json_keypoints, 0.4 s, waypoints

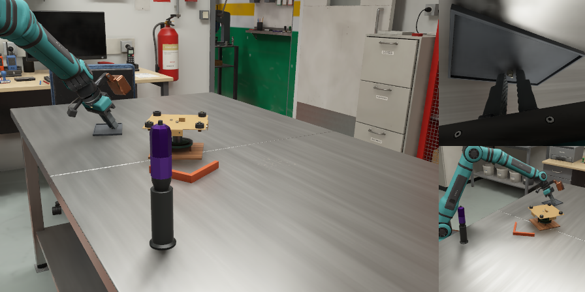R 626 665 21, 54 19 -82, -33 94 0, 14. Base. Camera 198 -794 398, 49 82 -29, 86 -51 2
{"arm": {"points": [561.2, 642.2, 119.3, 631.4, 648.9, 20.7, 620.0, 681.1, 20.8]}, "base": [0.0, 0.0, 0.000]}

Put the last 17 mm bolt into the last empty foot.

{"arm": {"points": [565.7, 645.1, 166.2, 629.6, 649.4, 63.3, 618.3, 681.7, 63.3]}, "base": [0.0, -0.7, 0.000]}
